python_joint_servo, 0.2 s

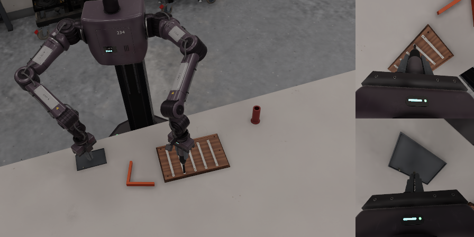R joints 73 39 -94 87 -70 -12 86, 505 -176 809, 5 7 -100, -75 66 1, 2. L joints 103 30 -126 64 -67 23 85, 610 279 922, 1 0 -100, -64 -76 0, 31. Torso joints 741. Base. Camera 1642 324 2324, -66 -3 -75, 3 100 -7
right.servo_j([1.276, 0.687, -1.635, 1.510, -1.222, -0.202, 1.499])
right.gripper.move(0.002)
left.servo_j([1.802, 0.518, -2.198, 1.113, -1.176, 0.397, 1.487])
left.gripper.move(0.031)
torso.move(0.741)
base.move(0.000, 0.000, 0.000)

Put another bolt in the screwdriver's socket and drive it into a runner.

right.servo_j([1.273, 0.754, -1.643, 1.596, -1.115, -0.186, 1.232])
right.gripper.move(0.000)
left.servo_j([1.786, 0.518, -2.199, 1.105, -1.161, 0.394, 1.485])
left.gripper.move(0.000)
